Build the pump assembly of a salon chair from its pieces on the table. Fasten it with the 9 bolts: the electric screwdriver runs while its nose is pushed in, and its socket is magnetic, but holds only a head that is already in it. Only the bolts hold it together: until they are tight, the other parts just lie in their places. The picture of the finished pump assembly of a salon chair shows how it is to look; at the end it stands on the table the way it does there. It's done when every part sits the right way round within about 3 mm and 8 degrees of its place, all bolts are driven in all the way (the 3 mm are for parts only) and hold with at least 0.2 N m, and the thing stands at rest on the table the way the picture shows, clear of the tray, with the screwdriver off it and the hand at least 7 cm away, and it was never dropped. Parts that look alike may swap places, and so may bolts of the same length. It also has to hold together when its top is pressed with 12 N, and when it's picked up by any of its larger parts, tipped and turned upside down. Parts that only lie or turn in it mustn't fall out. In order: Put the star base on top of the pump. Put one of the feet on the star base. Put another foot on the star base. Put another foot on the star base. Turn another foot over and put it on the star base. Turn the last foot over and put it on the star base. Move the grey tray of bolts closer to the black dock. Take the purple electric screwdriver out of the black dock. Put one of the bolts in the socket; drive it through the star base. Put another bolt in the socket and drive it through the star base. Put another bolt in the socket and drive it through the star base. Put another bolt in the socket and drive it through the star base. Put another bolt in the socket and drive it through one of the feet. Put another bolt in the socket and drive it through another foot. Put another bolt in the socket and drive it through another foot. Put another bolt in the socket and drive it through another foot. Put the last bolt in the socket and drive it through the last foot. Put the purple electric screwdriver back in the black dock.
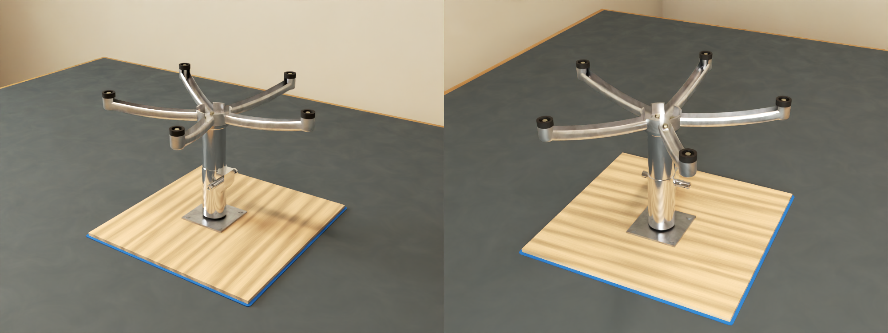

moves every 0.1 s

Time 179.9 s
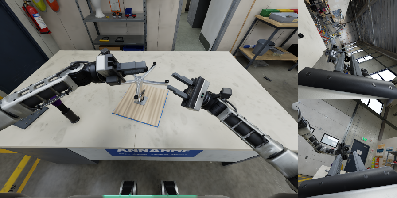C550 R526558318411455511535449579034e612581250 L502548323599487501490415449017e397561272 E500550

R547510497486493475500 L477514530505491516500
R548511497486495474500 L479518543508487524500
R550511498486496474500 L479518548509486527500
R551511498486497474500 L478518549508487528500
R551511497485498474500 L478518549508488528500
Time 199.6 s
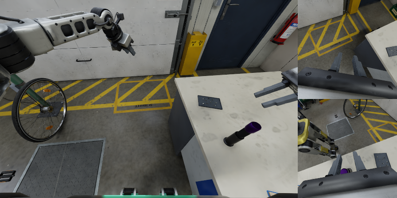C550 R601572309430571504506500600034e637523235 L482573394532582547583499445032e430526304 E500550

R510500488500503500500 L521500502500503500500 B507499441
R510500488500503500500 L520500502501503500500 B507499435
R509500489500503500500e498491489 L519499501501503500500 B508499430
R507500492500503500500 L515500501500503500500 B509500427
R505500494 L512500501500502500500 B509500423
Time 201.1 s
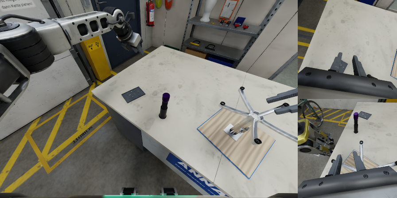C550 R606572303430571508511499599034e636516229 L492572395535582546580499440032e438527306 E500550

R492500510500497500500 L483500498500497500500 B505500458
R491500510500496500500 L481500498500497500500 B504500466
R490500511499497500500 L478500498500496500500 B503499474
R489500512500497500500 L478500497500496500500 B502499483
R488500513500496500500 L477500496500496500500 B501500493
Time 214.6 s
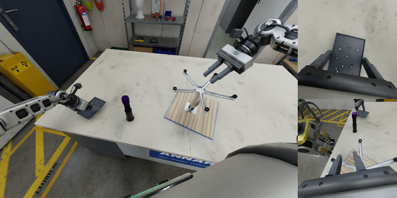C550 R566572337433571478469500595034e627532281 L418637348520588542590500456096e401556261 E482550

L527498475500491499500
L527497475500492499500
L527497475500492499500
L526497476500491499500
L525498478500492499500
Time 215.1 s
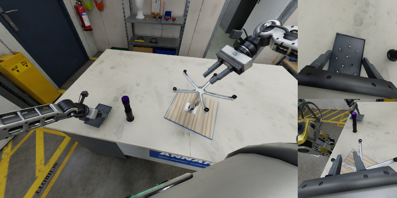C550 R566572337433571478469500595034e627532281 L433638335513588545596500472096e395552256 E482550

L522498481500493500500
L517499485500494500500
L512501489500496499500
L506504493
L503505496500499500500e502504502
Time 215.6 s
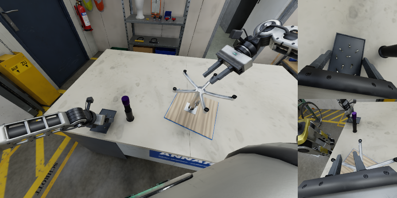C550 R566572337433571478469500595034e627532281 L441640328510588546598499481096e395556254 E482550

L502506499
L501506500
L500505499
L500506500501500500514
hold
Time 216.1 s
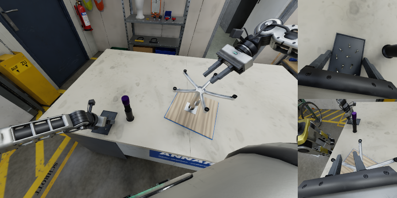C550 R566572337433571478469500595034e627532281 L442643328509588547598500481109e397558255 E482550

hold
hold
hold
hold
hold
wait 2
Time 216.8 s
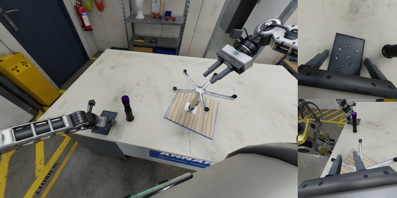C550 R566572337433571478469500595034e626532281 L442644328509588547598500481110e397558254 E482550

hold
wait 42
R500500500500500500526
R491501500498503497500
R479503499495508493500
R467505498492512489500
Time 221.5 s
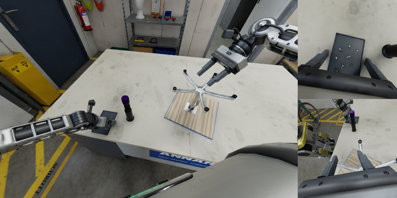C550 R560573337437575479477507597060e626534283 L441644328509588547598500481110e397558255 E482550

R458506498490516486500
R453507499490519484500
R452507498491521484500
R452506497491521485500
R452506497492522485500
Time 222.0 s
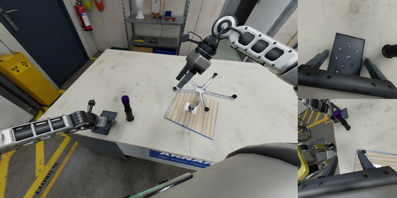C550 R534577336454588485518525595060e614545297 L441644328509588547598500482110e397558255 E482550

R452506497493523485500
R452505497494523485500
R452504497495523486500
R452504497496523486500
R453505497497524486500
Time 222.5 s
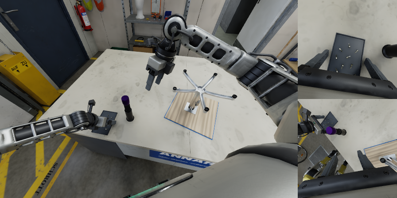C550 R507579334476597492563522575060e588551316 L441644328509588547598500482110e397558254 E482550

R453504498499524487500
R453504498500524488500e444486517
R453505497500525488500e445479513
R458507498501523489500e448478508
R463510498502519491500
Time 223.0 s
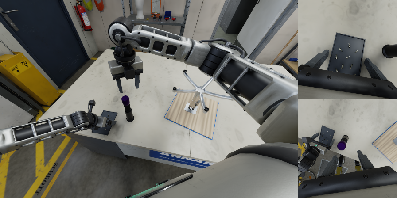C550 R483583333497600498592503540060e557543324 L442644328509588547598500481110e397559255 E482550

R475516499502513494500
R488522500501506498500
R497520501500502500500 L500500500
R500515500
R500509500
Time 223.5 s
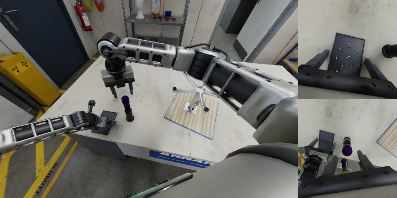C550 R477592332501600500595499531060e548545323 L441644328509588547598500481110e397559254 E482550

hold
hold
hold
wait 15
R500504500
R499515501
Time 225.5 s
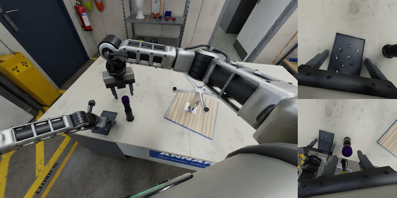C550 R477594333501600500595499531060e548546323 L441644328509588547598500481110e397559255 E482550

R499525502
R500529502
R500530501
R500528500
R500524499
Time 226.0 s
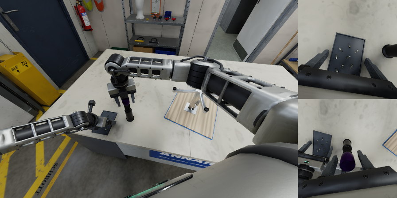C550 R477610333501600500595499531060e548553321 L441644328509588547598500481110e397559254 E482550

R500517500
R500511500
R500505500
hold
R500500500501500500460
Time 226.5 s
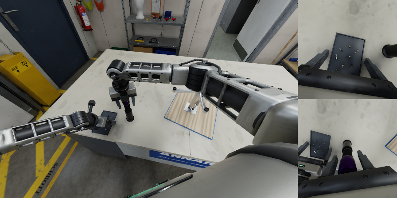C550 R477614333501600500595499531060e548555320 L441644328509588547598500481110e397559254 E482550

R500500500501500500460
R500500500500500500460
R500500500500500500490
R500500500500500500490
R500500500500500500490
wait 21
R500497500 L500498500
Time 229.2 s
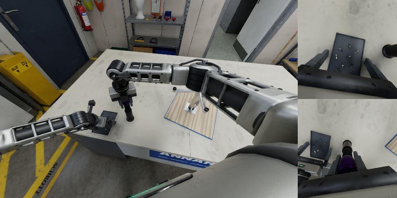C550 R477614333501600501595499531037e548555320 L441644328509588547598500481110e397559254 E482550

R500486500 L500489500
R500473500 L501480501498502501500
R500462500 L503480501493509506500
R500458500 L506486503488517510500
R500456501 L507496504484521511500
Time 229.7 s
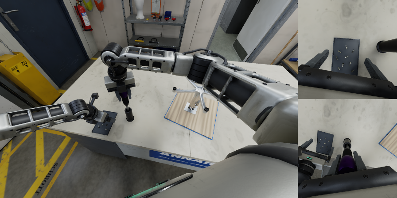C550 R477597333501600501595499531037e548549322 L443636329507594534593506464110e397551260 E482550

R501457501 L507504503483522510460
R503457502 L507506503484521508460
R507458505e506470506 L506505502486519506460
R515459512e513466506 L505504501488516505460e521500517
R522460517e519466503 L504503501491513503460
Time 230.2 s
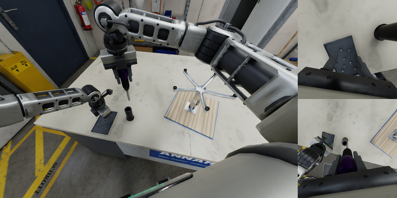C550 R482573337501600501595499531037e551534325 L446638330501600505574503433039e410549273 E482550

R525461519e521464501 L503501502494509502460e515500509
R526464520e520469500 L503503500496506501480
R526463521e518470497 L501501500498503500500
R526461521e517468495
R526462519e515469493
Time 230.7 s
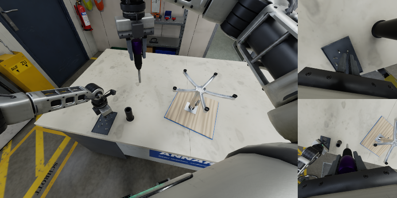C550 R496552348501600500595499532037e561516324 L447639330501600500568499427009e414550276 E482550

R525462519500500500500e513468492
R524467518e510474492
R522470517e507478492
R518475513e504482493
R514480510
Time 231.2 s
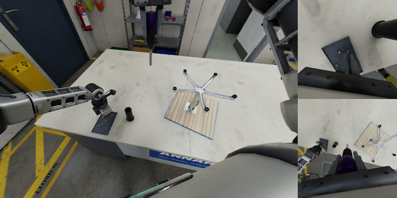C550 R508536357501600500595499531037e566502320 L447639330501600500568500427009e414549276 E482550

R509486507e501491496
R506491505
hold
hold
R500499500
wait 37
L500501500
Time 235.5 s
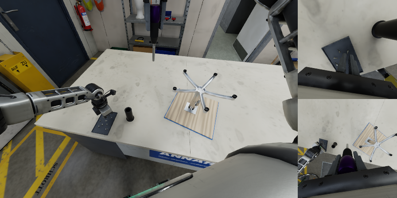C550 R510533359501600500595499531037e566500319 L447639330501600500568500427009e414550276 E482550

L499506500500499500500
L499512499500497501500
L500513499
L500510500
L500505501
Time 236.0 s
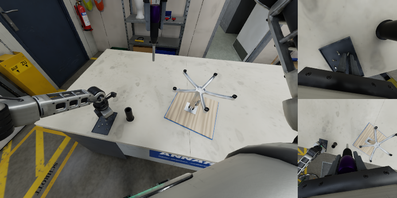C550 R510533359501600500595499531037e566500319 L447644330500600500570500429009e416553276 E482550

L500502500
hold
L501501500500500499491
hold
L500501499500500500500
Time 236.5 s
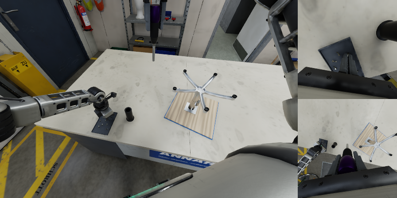C550 R510533359501600500595499531037e566500319 L447644331501600500570500429002e416553276 E482550

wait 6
L500501500
hold
hold
hold
L500493500
L500482500
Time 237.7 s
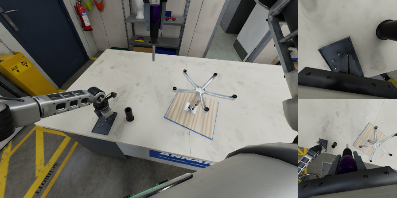C550 R510534359501600500595499531037e566500319 L447643330500600500570500429002e416552276 E482550

L503469502502501496500
L508460504505502490500
L513458508509504483500
L519457511514506476500
L521456512517507472500
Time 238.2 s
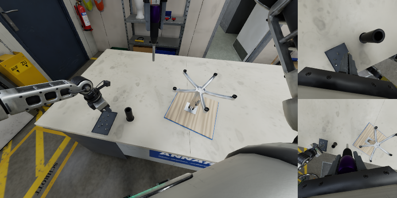C550 R510533359501600500595499531037e566500319 L453623334525596513565494424002e403545269 E482550

L521456513518506471500
L521455514519506472500
L521454513520506472500
L519454512520505473500
L517455512519504474500
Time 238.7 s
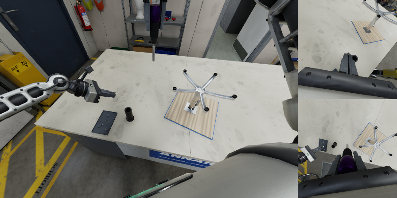C550 R510533359501600500595499531037e566500319 L464597341570561537552493415002e395553255 E482550

L515460510518503477500
L512466509516502480500
L510472507513501484500
L508479505510501487500
L505487503506500492500
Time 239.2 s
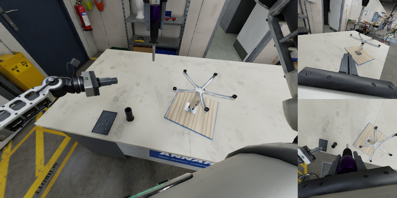C550 R510533359501600500595499531037e566500319 L470579345586522546547500412002e399565251 E482550

L502495501502500497500
hold
hold
hold
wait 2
R497500500 L503500502
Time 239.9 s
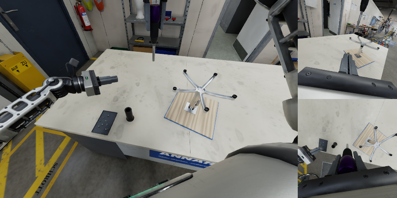C550 R510533359501600500595499531037e566500319 L470578345586519546547501412002e399566251 E482550

R490504503 L511500506
R484507505 L520500510
R484509505 L529500515
R488510503 L535500519
R494510501 L537499520
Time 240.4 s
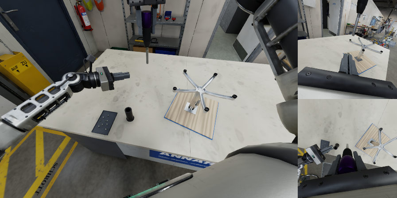C550 R503538361501600500595499531037e560502320 L485578353587519546547500412002e407567260 E482550

R498507500 L535500519
L531500517
R500500500 L527500514e520496518
L522499511
L517500509
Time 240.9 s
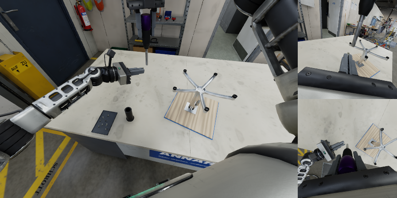C550 R503540361501600500595499531037e560503321 L500578361587519546547500412002e419565271 E482550

L512500507
L508499504
hold
hold
hold
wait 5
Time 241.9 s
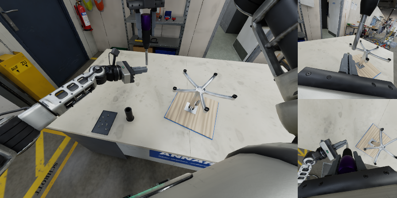C550 R503540361501600500595499531037e560503321 L502578363586519546547500412002e422565273 E482550

hold
hold
hold
hold
L500500500
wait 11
R499502502
R498506506
R498508506
R499506504
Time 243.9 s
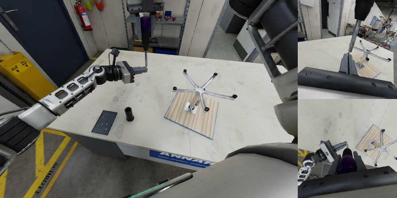C550 R502543363501600500595499532037e558504321 L503578363587519546547500412002e422565273 E482550

R500504502
R500503500501501500500
R499502500500514500500
R499500501500532501500e499495498
R499500500500544501500
